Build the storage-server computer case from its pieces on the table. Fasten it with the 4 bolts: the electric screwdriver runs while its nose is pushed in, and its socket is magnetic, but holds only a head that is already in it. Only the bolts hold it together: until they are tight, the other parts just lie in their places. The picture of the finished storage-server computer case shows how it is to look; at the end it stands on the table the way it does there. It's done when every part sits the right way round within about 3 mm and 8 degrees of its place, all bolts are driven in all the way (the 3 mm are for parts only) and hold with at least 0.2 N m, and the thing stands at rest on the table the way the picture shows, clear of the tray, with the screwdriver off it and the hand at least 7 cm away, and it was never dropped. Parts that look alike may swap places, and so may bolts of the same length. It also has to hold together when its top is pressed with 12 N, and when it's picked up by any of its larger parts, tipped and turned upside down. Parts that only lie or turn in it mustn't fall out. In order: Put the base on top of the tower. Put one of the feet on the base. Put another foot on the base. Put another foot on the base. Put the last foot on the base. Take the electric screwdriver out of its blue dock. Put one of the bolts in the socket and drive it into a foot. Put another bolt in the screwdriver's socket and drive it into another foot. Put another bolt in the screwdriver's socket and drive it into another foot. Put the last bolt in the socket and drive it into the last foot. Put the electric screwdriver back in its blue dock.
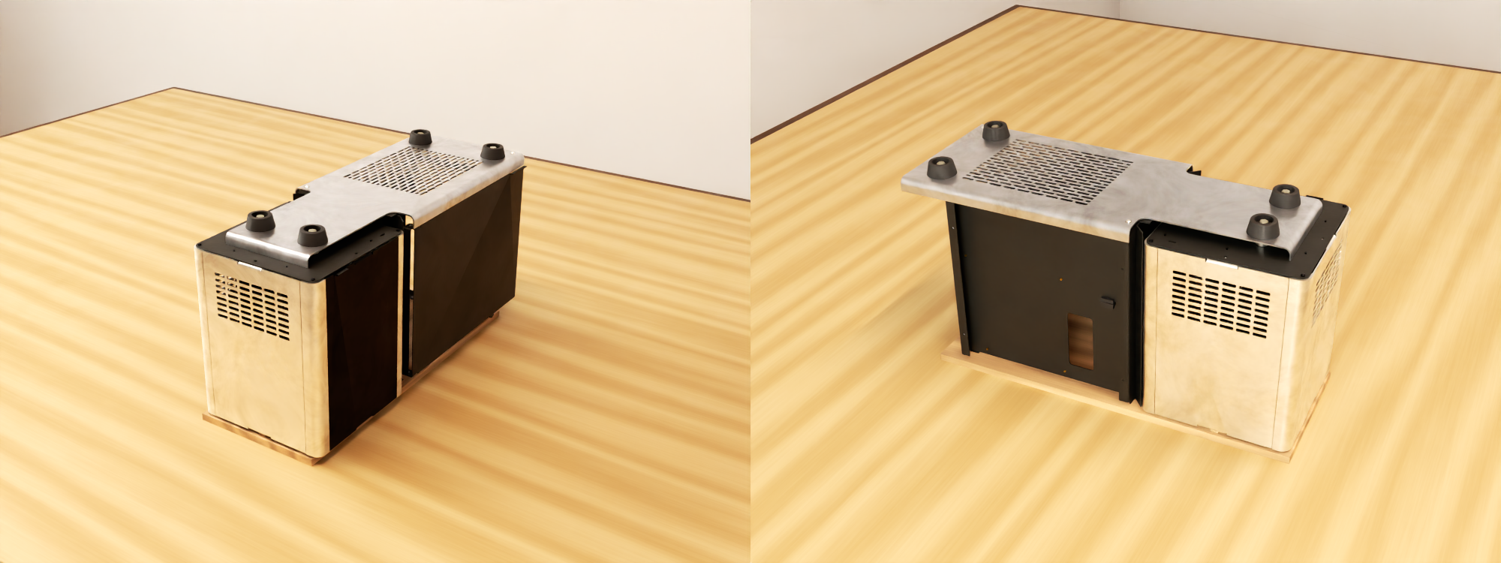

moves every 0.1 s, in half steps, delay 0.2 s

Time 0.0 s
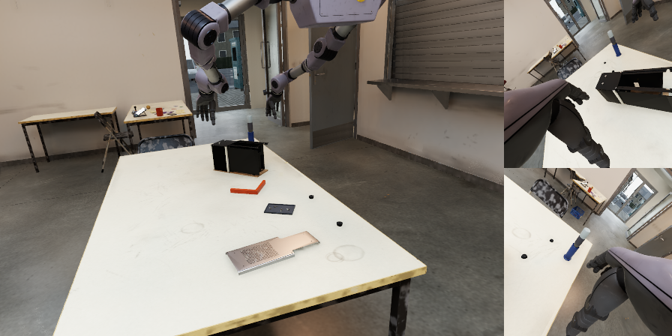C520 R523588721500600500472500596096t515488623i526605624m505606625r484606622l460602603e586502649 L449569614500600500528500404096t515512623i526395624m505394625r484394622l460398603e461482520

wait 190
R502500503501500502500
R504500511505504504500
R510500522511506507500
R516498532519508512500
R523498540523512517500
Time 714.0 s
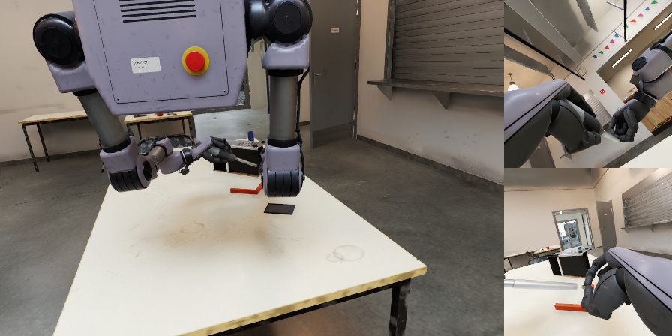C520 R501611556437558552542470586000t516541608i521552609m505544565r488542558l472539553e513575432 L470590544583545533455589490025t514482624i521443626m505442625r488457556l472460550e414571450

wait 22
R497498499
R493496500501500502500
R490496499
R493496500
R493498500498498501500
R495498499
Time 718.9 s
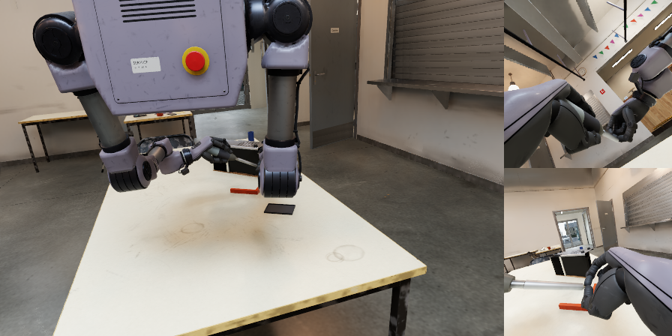C520 R499610556436557551542470586000t516541608i521552609m505544565r488542558l472539553e511574431 L470589544583545533455589490025t515482624i521443626m505442625r488457556l472460550e414571450

R500498504479488491500
R502498503479488491500
R501498502479488491500
R503498501479488491500
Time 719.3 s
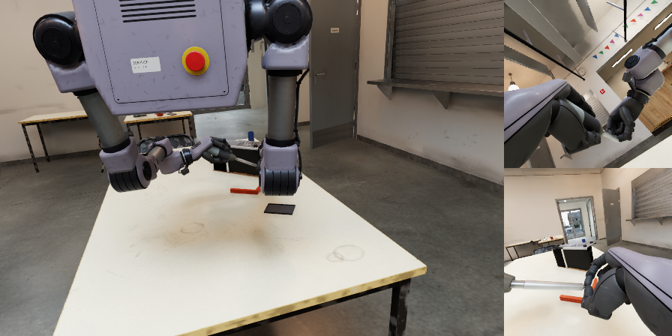C520 R499610556435565540535479591000t516540608i521552609m505544565r488542558l472539553e512574434 L470589544583545533455589490025t514482624i521443626m505442625r488457556l472460550e414571450

R501498502479488491500
R501498502479488491500
R499498503479486491500
R498500504479486491500
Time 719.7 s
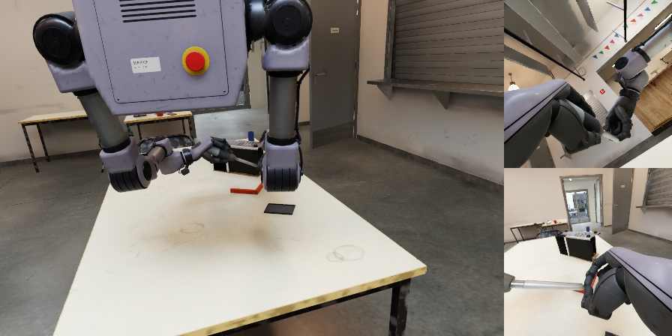C520 R499610555437574523526491596000t516540608i521552609m505544565r488542558l472539553e513574439 L470590544583545533455589490025t515482624i521443626m505442625r488457556l472460550e414571450

R498500504479488491500
R498500504479488491500
R500498504479488491500
R502496503479488491500
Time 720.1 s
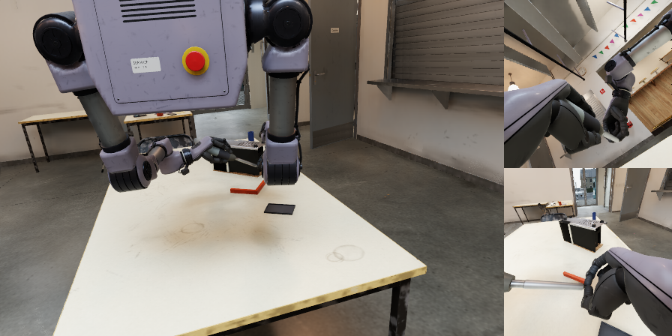C520 R499610555440580506517505598000t516541608i521552609m505544565r488542558l472539553e514573447 L470590544583545533455589490025t515482624i521443626m505442625r488457556l472460550e414571450

R501496502480488493500
R498498501480488493500
R499498503479488491500
R499498503479486491500
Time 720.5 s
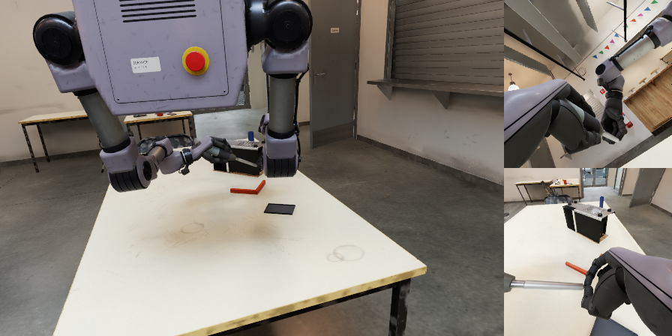C520 R499610555444582488509520598000t516541608i521552609m505544565r488542558l472539553e514571455 L470589544583545533455589490025t515482624i521443626m505442625r488457556l472460550e414571450

R499500503479486491500
R499500503479488491500
R498500504479488491500
R499498505479488491500
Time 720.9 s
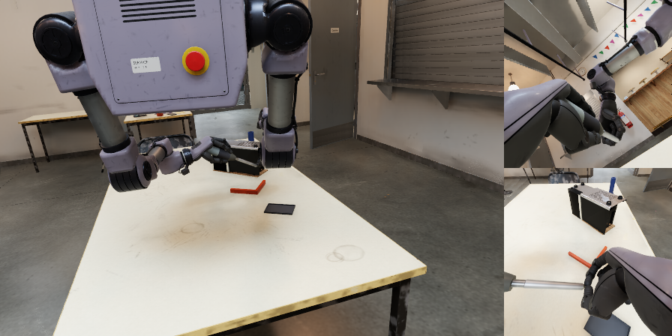C520 R499610555451582470501534594000t516541608i521552609m505544565r488542558l472539553e513567464 L470590544583545533455589490025t515482624i521443626m505442625r488457556l472460550e414571450

R500498504479488491500
R499500503479488491500
R498500501479486491500
R498500501482488492500
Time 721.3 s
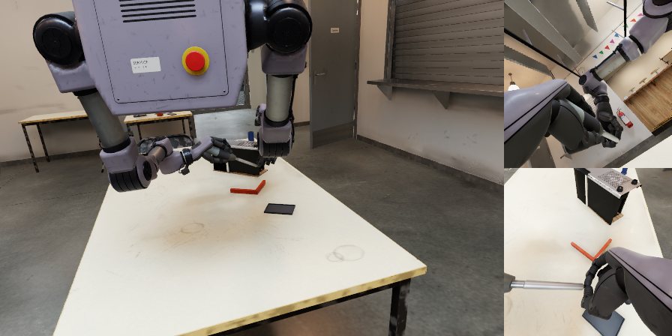C520 R499610555459579454496549587000t516540608i521552609m505544565r488542558l472539553e512562474 L470589544583545533455589490025t515482624i521443626m505442625r488457556l472460550e414571450

R498500501488494495500
hold
hold
hold
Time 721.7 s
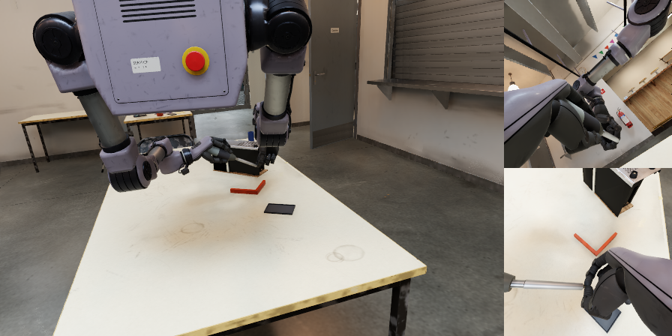C520 R499610555466574443492559581000t516540608i521552609m505544565r488542558l472539553e511556482 L470589544583545533455589490025t515482624i521443626m505442625r488457556l472460550e414571450

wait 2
Lt505455483
hold
R500500500505502501500
R499502498515506505500
R498502497520510507500
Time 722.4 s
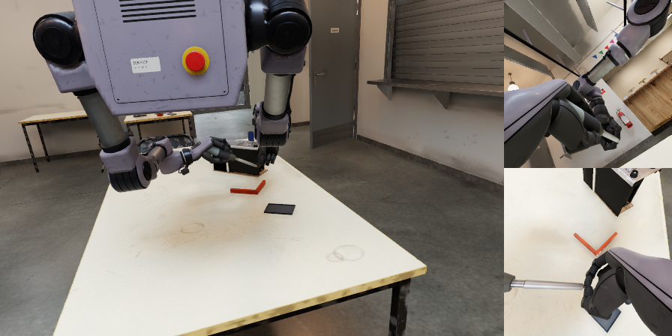C520 R499610555466575443492558581000t516540608i521552609m505544565r488542558l472539553e511556482 L470589544583545533455589490025t515482624i521443626m505442625r488457556l472460550e414571450

R498500497521512509500
R499498498521514509500
R502496499521514509500
R502498496521512509500
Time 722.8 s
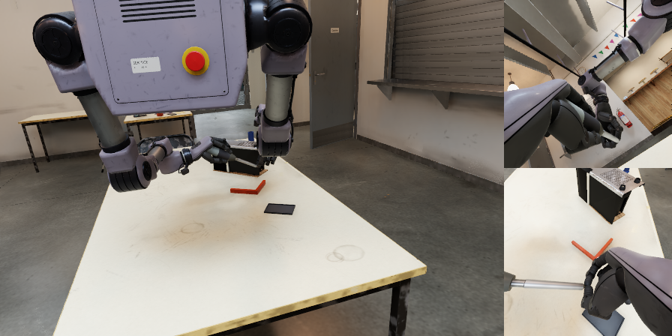C520 R499610555458580457496546589000t516540608i521552609m505544565r488542558l472539553e512562474 L470590544583546533455589490025t514482624i521443626m505442625r488457556l472460550e414571450

R502500496521512509500
R501502497521512509500
R501502497521512509500
R499502498521512509500
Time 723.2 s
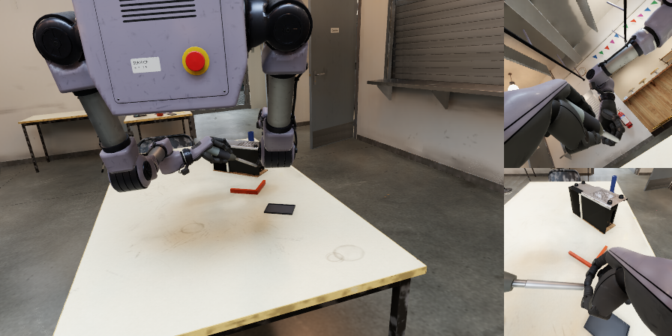C520 R499610555450583473502532595000t516540608i521552609m505544565r488542558l472539553e513567465 L470590544583545532455589490025t515482624i521443626m505442625r488457556l472460550e414571451

R500502500521514509500
R500502500521512509500
R502500499521512509500
R501500497521512509500
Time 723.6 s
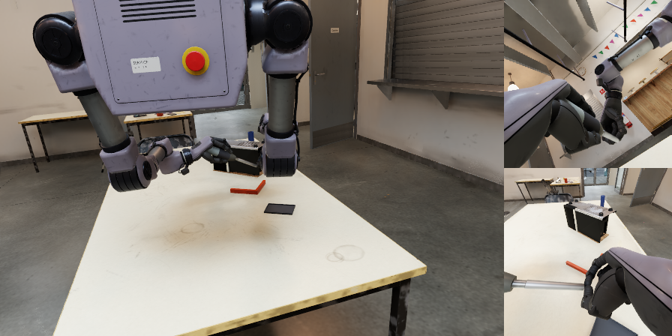C520 R499610555444582491510517598000t516540608i521552608m505544565r488542558l472539553e514570456 L470590544583546533455589490025t514482624i521443626m505442625r488457556l472460550e414571451

R502500496521514509500
R500502496521512509500
R499502498520512507500
R499502498520512507500
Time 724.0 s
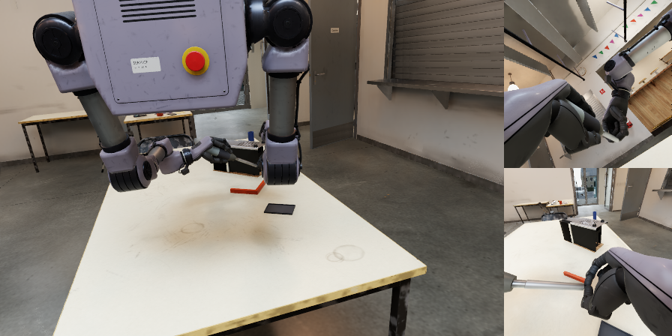C520 R499610555439579509518502598000t516540608i521552609m505544565r488542558l472539553e514573447 L470590544583545532455589490025t514482624i521443626m505442625r488457556l472460550e414571451

R499502498521512509500
R501502497521512509500
R499500498521514509500
R499500498521514509500
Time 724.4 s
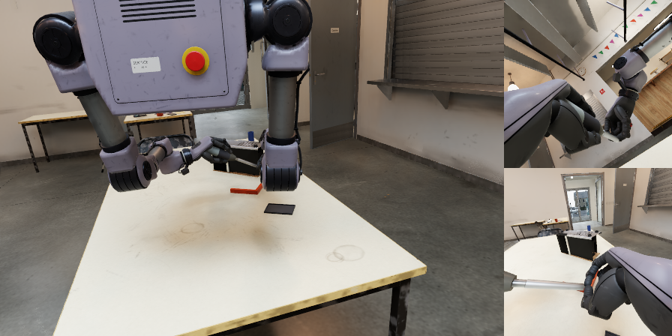C520 R499610555437573526526489596000t516541608i521552608m505544565r488542558l472539553e513574439 L470590544583546532455589490025t514482624i521443626m505442625r488457556l472460550e414571451

R499500498521512509500
R499502498521512509500
R499502498521512509500
R499502498516508507500
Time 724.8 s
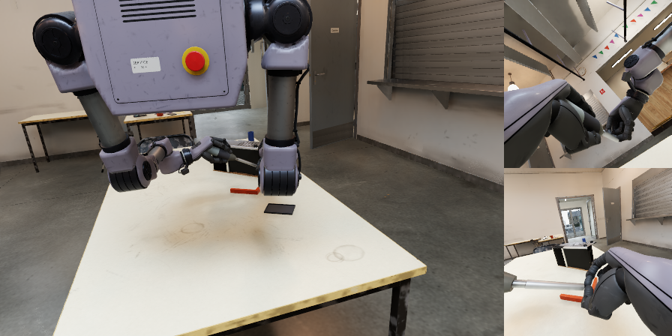C520 R499610556436564543536476590000t516541608i521552609m505544565r488542558l472539553e511574434 L470589544583545532455589490025t514482624i521443626m505442625r488457556l472460550e414571451

R500500500506504503500
hold
hold
hold
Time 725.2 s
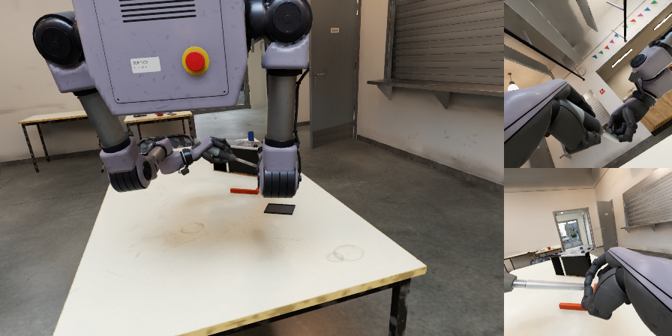C520 R499610556436557551542470586000t516541608i521552608m505544565r488542558l472539553e511574431 L470590544583546532455589490025t514482624i521443626m505442625r488457556l472460550e414571450

hold
R500500500
hold
Rt501501500i500497498
R497500499i500498499m500500501
Rl500500501
R498500501m500500502r500499501
R499500503
R502502503m500500502r500499502l500499501
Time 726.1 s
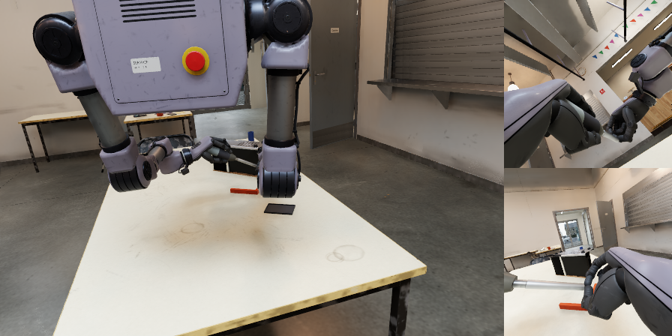C520 R498610556436557551542470586000t516540608i521552609m505544566r488542558l472539553e511574431 L470590544583546533455589490025t514482624i521443626m505442625r488457556l472460550e414571450

R506504503
R509506504i500499499
R512506505t500501500l500500501
R512506505m500500501
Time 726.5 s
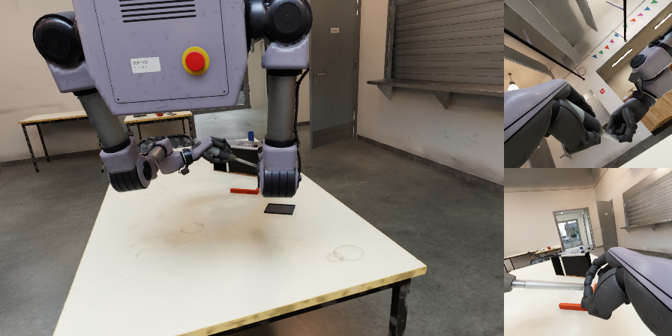C520 R499610556436557551542470586000t516540608i521552609m505544568r489541560l473538554e511574431 L470590544583546533455589490025t514482624i521443626m505442625r488457556l472460550e414571450

R511506503i500498499r500500501
R505504501t500501499i500499500
hold
hold
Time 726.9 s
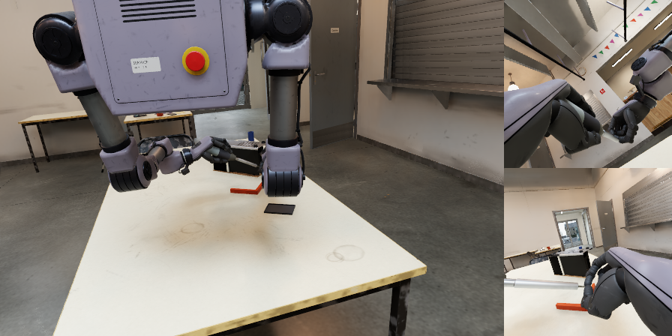C520 R501611557436557551542470586000t516541608i521551608m505544569r489541561l473538555e514575432 L470590544583545533455589490025t514482624i521443626m505442625r488457556l472460550e414571450

hold
hold
hold
hold
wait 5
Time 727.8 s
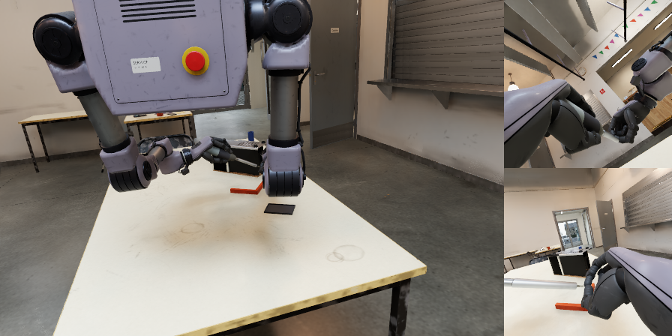C520 R501612557436557551542470586000t516541608i521551608m505544569r489541561l473538555e514575432 L470590544583545533455589490025t514482624i521443626m505442625r488457556l472460550e414571450

hold
hold
hold
hold
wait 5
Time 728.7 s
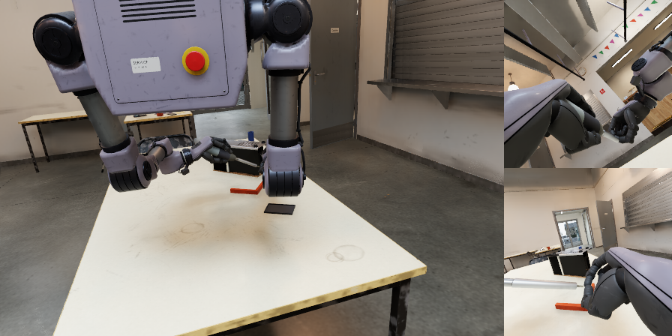C520 R501612557436557551542470586000t516541608i521551608m505544569r489541561l473538555e514575432 L470590544583545533455589490025t514482624i521443626m505442625r488457556l472460550e414571450

hold
hold
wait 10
R501500502 L498500504500498500500
R504502502 L488500516499494503500
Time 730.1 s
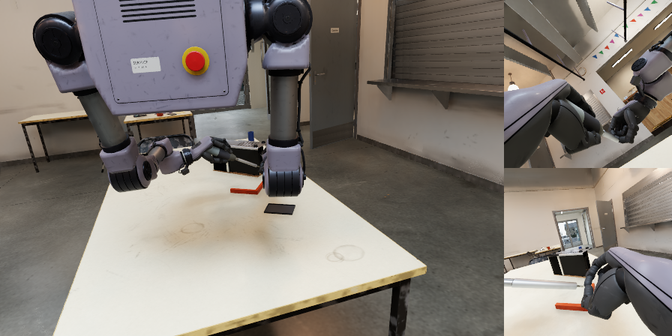C520 R501612557436557551542470586000t516541608i521551608m505544569r489541561l473538555e514575432 L470590544583545533455589490025t514482624i521443626m505442625r488457556l472460550e414571450

R509504504 L477500532499486505500
R513506506 L459500553496476509500
R518502508499500498500 L445500569495470512500
R516490504496498493500 L442496575494466513500
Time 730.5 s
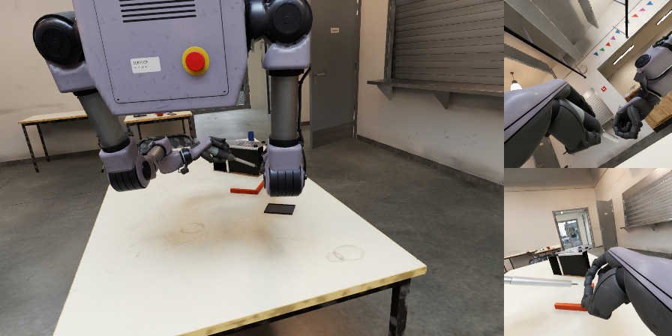C520 R502612557436557551542470586000t516541608i521551608m505544569r489541561l473538555e515575433 L468590547580547536454588487025t514482624i521443626m505442625r488457556l472460550e413571451

R514478501494496490500 L443492574493464511500
R516474495491496489500 L445488573493464511500
R515474494491496489500 L444486571491462512500
R516474495491496489500 L448484569490462510500
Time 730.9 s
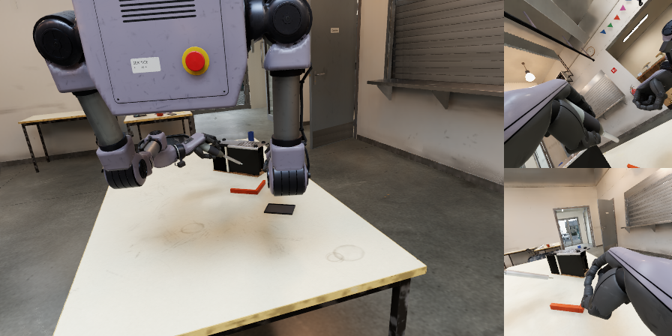C520 R506610558438561549539471587000t516541608i521551608m505544569r489541561l473538555e517575434 L456590563566555551452583473025t514482624i521443626m505442625r488457556l472460550e410570454

R518476494492496491500 L453484562490464510500
R518478494494496490500 L454484556490464510500
R517482493493494488500 L455482554489462509500
R517480493493494488500 L454480552488462507500
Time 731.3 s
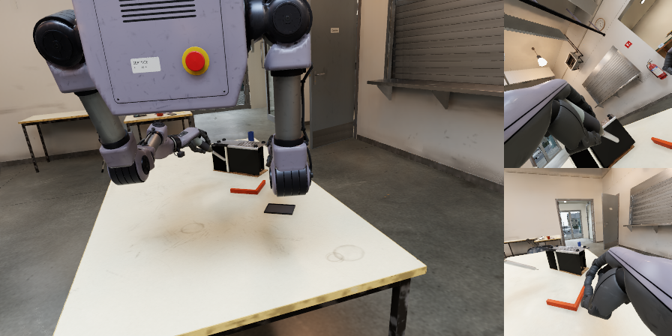C520 R509605556441569543535473590000t516541608i521551608m505544569r489541561l473538555e519575433 L444588577547564561455577455025t514482624i521443626m505442625r488457556l472460550e411569458

R517478493494496490500 L455480547488464507500
R518478492492496491500 L453478543488462507500
R518480492491496489500 L453480539488462507500
R519480493493496488500 L456480532487464505500
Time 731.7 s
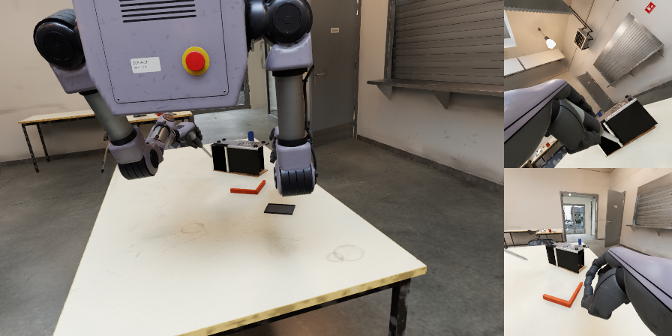C520 R513601554446575537529475592000t516541608i521551608m505544569r489541561l473538555e521575433 L434584588528571565465570438025t514482624i521443626m505442625r488457556l472460550e417567463

R517480493493496488500 L458480527487464505500
R518480492494496490500 L456480520486464504500
R518480492493496488500 L457480518486462504500
R518480492493494488500 L457482513487462501500
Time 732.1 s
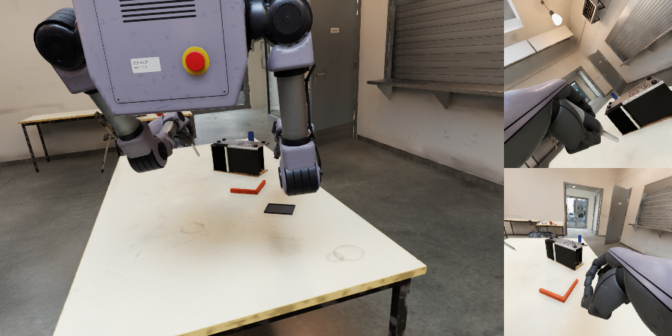C520 R517598552451581532525478594000t516541608i521551608m505544569r489541561l473538555e525574434 L425581595512577563478564426025t514482624i521443626m505442625r488457556l472460550e422563468

R517482493494494490500 L457484509487464501500
R518480492494496490500 L456484504487464501500
R518480492493496488500 L459480501486464499500
R519480493493496488500 L461478497487464498500
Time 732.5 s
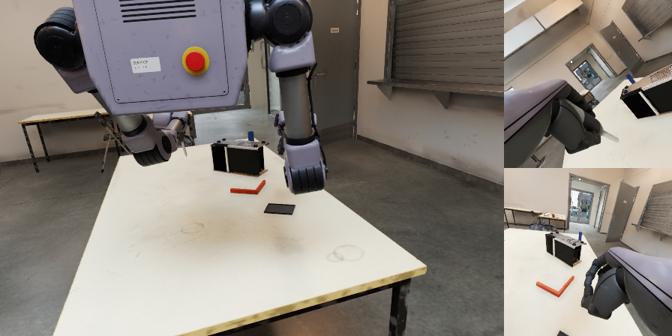C520 R521593550457587526520481596000t516541608i521551608m505544569r489541561l473538555e528574435 L414578598494584554501554416025t514482624i521443626m505442625r488457556l472460550e424560472

R518480494493496488500 L465480495487464498500
R519480493493496488500 L465480492486464496500
R518482492494494490500 L467478491485464495500
R520482491494494490500 L470476487487462494500
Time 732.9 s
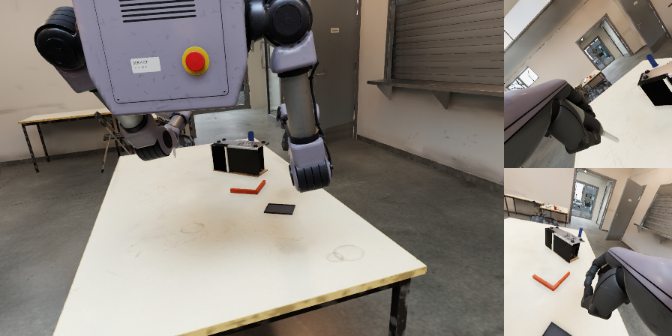C520 R526589548465591520516484598000t516541608i521551608m505544569r489541561l473538555e532573437 L406575597483589543524546414025t514482624i521443626m505442625r488457556l472460550e424557476

R521482492493496488500 L474476483489464493500
R521482492493496488500 L477478481489464493500
R519480493495496487500 L477476481487464494500
R520480495495496487500 L479476480488464491500
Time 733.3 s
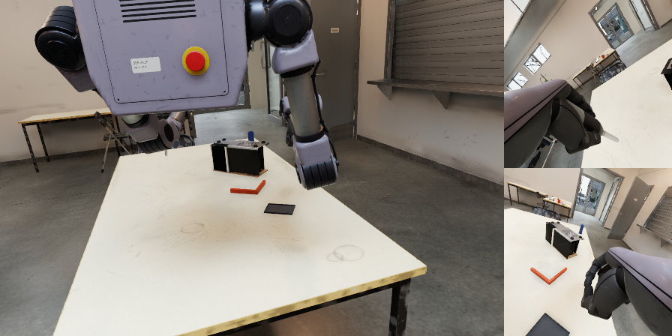C520 R530586546472595515511488599000t516541608i521551608m505544569r489541561l473538555e536572439 L399571594478593530547536420025t514482624i521443626m505442625r488457556l472460550e425554481

R519482493493496488500 L478474478490464490500
R518482494494496490500 L481474479490466490500
R517482493496496489500 L484474479490466490500
R517482493495494487500 L484474479491464489500
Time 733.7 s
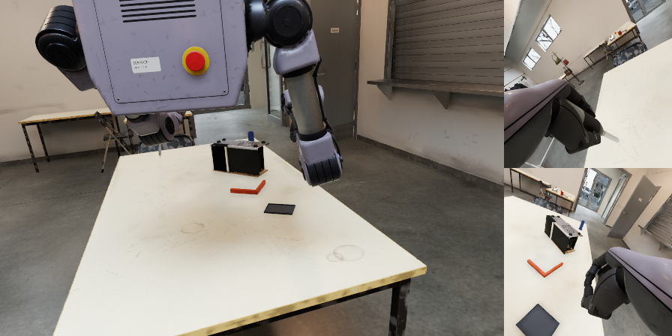C520 R535582544480597510507491599000t516541608i521551608m505544569r489541561l473538555e539571441 L394566589479596517569527433025t514482624i521443626m505442625r488457556l472460550e425549486

R517484490495494487500 L482476480491464489500
R518482492495496487500 L481480483493464488500
R518482494495496487500 L478482482495464487500
R515484494496496489500 L476486482495466487500
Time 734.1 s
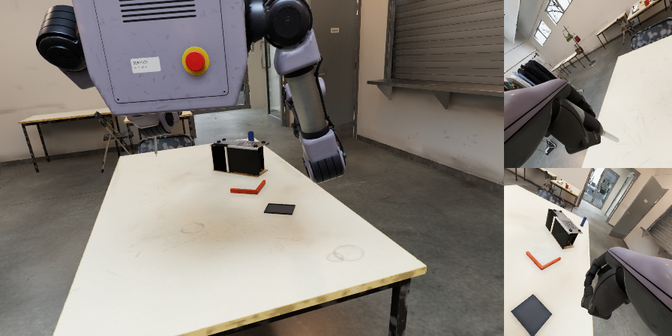C520 R539578542488599506503494600000t516541608i521551608m505544569r489541561l473538555e542570444 L391562585484599506585517451025t514482624i521443626m505442625r488457556l472460550e423543492

R516484491494496490500 L476490482495468487500
R514488492495496491500 L480494486497474490500
R509490495496498493500 L488494491499484494500
L495496496
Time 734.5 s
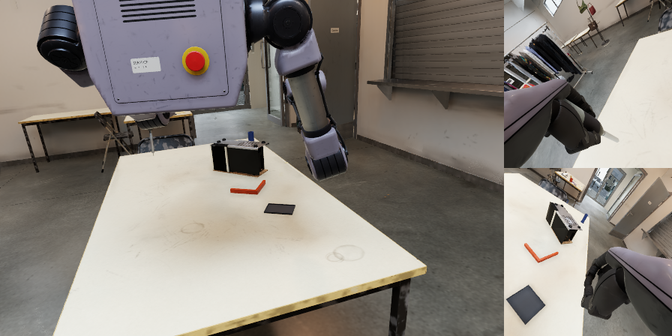C520 R542575540497600502500498600000t516541608i521551608m505544569r489541561l473538555e544569446 L387559580493600500596507474025t514482624i521443626m505442625r488457556l472460550e420538497

L497498499499498498500
L498498501
hold
L500498500
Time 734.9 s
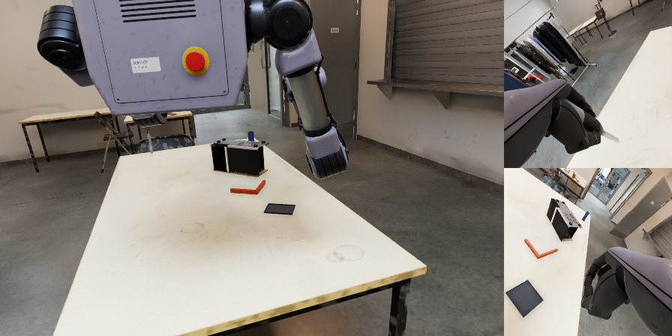C520 R544574539500600500499500600000t516541608i521551608m505544569r489541561l473538555e544569447 L385559579496600499598504481025t514482624i521443626m505442625r488457556l472460550e418537498

hold
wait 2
B502498499
B508493496
B515485493
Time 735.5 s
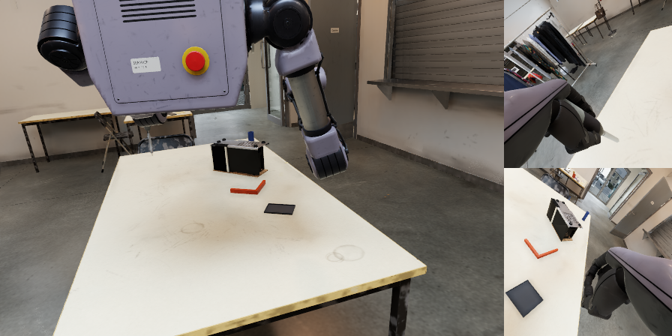C520 R544574539500600500499500600000t516541608i521551608m505544569r489541561l473538555e544569447 L385559579496600498598503481025t514482624i521443626m505442625r488457556l472460550e418537498

R503498505502500499500 B522478489
B528471486
B534465483
B538460480
